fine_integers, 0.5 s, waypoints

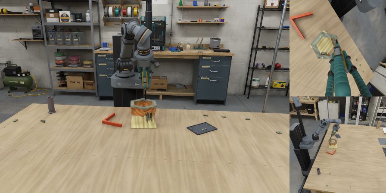R 464 190 253, -39 0 -92, -92 -9 39, 30. Base. Camera 1678 296 595, -94 -8 -33, -9 100 0
46376,19002,25305,20975,-19149,-4290,2997,0,0,0

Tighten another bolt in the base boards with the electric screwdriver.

47788,18929,26905,21956,-18333,-4564,2016,3,42,0
